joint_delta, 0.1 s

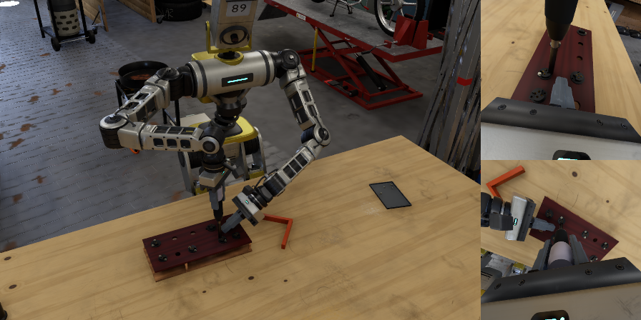R joints 82 52 -81 106 -94 90 11, 445 -215 956, 3 5 -100, 67 -75 -2, 34. L joints 45 7 -73 74 -98 36 -47, 420 -184 818, 4 -85 -53, -100 -4 -1, 0. Torso joints 418. Base. Camera 1428 -606 1794, -76 36 -55, 42 91 0

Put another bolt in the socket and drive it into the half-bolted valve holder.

R499503501507501500489466 L491492483470486504498501 T506 B500500500
